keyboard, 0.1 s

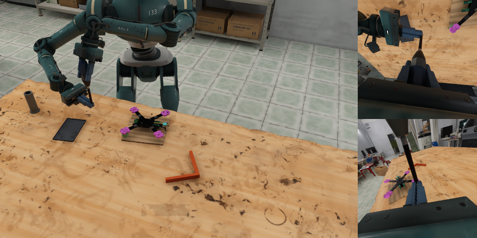R -380 766 1031, 82 16 -55, -56 0 -83, 2. L -374 619 1019, -25 89 -38, 84 0 -55, 34. Base. Camera 905, 0 63 77, 100 0 0

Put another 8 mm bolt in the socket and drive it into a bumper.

R> x2 L> r4 x34
